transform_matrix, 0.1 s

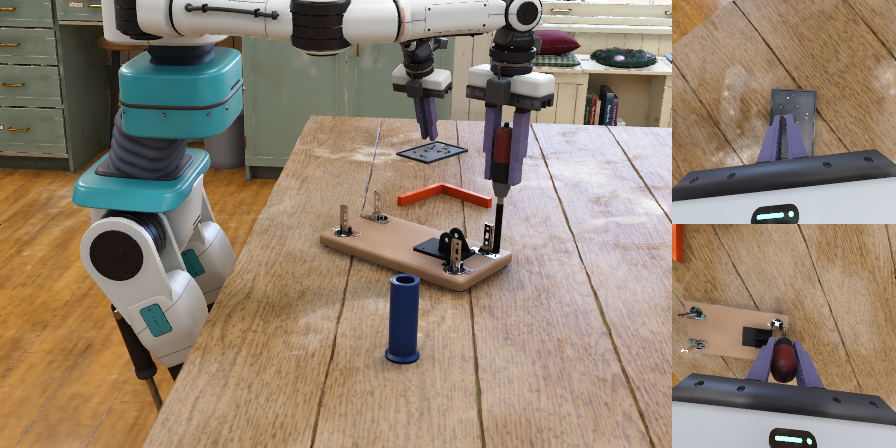R 620 -241 168, 0 1 -100, 82 -58 0, 33. L 506 426 45, 17 30 -94, 88 -48 0, 9. Base. Camera 485 -1640 619, -9 93 -36, 100 10 1
right matrix: 0.579 0.816 0.002 0.620 0.816 -0.579 0.005 -0.241 0.006 -0.001 -1.000 0.168; gripper: 0.033
left matrix: 0.451 0.877 0.165 0.506 0.825 -0.480 0.298 0.426 0.340 0.002 -0.940 0.045; gripper: 0.009
base: 0.000 0.000 0.000

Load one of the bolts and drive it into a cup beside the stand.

right matrix: 0.579 0.816 0.003 0.620 0.816 -0.579 0.004 -0.240 0.005 0.000 -1.000 0.168; gripper: 0.000
left matrix: 0.451 0.877 0.166 0.506 0.825 -0.480 0.297 0.426 0.340 0.003 -0.940 0.045; gripper: 0.010
